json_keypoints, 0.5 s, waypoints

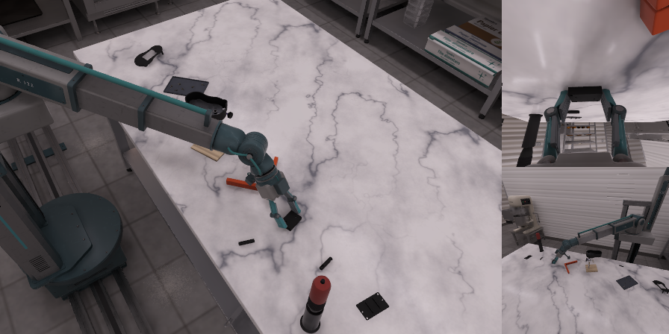R 580 -716 19, 15 -55 -82, 96 27 0, 51. Base. Camera 142 -1183 972, 36 54 -76, 83 -56 0
{"arm": {"points": [561.2, -650.1, 117.7, 545.5, -725.9, 19.3, 614.0, -706.8, 19.4]}, "base": [0.0, 0.0, 0.000]}

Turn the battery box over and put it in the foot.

{"arm": {"points": [572.9, -675.9, 145.1, 550.5, -723.8, 32.9, 612.4, -715.2, 34.3]}}
